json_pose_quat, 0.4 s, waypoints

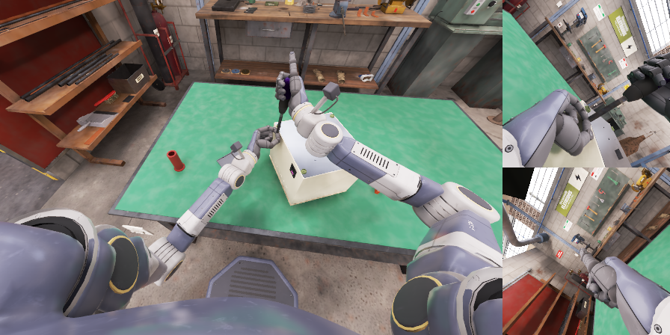R 590 22 1136, 35 93 13, 93 -37 8, 0, tips 66 95 80, 22 35 70, 6 30 61, -11 28 55, -28 42 72. L 568 -38 952, 38 -92 10, -93 -38 1, 0, tips 18 -40 106, 19 -53 107, 7 -44 65, -10 -42 58, -21 -41 53. Base. Camera 105 9 1377, 57 7 -82, 13 -99 0
{"right": {"position": [0.590, 0.022, 1.136], "rotation": [0.402, -0.528, -0.395, -0.636], "gripper": 0.000, "thumb": [0.066, 0.095, 0.080], "index": [0.022, 0.035, 0.070], "middle": [0.006, 0.030, 0.061], "ring": [-0.011, 0.028, 0.055], "little": [-0.028, 0.042, 0.072]}, "left": {"position": [0.568, -0.038, 0.952], "rotation": [0.415, 0.558, -0.372, 0.615], "gripper": 0.000, "thumb": [0.018, -0.040, 0.106], "index": [0.019, -0.053, 0.107], "middle": [0.007, -0.044, 0.065], "ring": [-0.010, -0.042, 0.058], "little": [-0.021, -0.041, 0.053]}, "base": [0.000, 0.000, 0.000]}

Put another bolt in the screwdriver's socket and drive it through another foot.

{"right": {"position": [0.590, 0.022, 1.134], "rotation": [0.401, -0.530, -0.396, -0.634], "thumb": [0.065, 0.096, 0.079], "index": [0.022, 0.036, 0.067], "middle": [0.006, 0.033, 0.058], "ring": [-0.012, 0.029, 0.053], "little": [-0.028, 0.041, 0.071]}, "left": {"position": [0.568, -0.039, 0.952], "thumb": [0.018, -0.043, 0.105], "index": [0.020, -0.050, 0.106]}}
